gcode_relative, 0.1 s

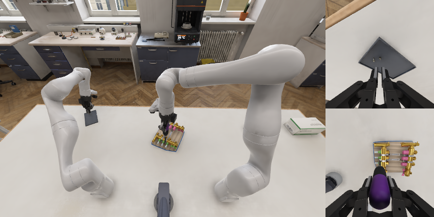R 330 -4 232, 0 0 -100, 91 -42 0, 35. L 590 637 59, -33 14 -93, -38 -93 0, 8. Camera -81 2 826, 68 2 -73, 3 -100 0

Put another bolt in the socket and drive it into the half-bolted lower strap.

T1 G91 G1 X0.1 Y0.2 Z-3.8 A0.0 B0.0 C0.0 S0.0
T2 G91 G1 X0.0 Y0.0 Z0.0 A0.0 B0.0 C0.0 S8.8
